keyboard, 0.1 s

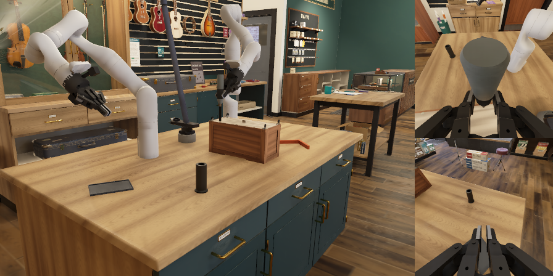R -347 173 1080, 74 64 -22, -28 0 -96, 8. L 71 168 1552, -54 63 -56, -72 0 69, 30. Camera 464, 0 24 97, 100 -1 0

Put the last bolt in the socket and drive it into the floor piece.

L> x30
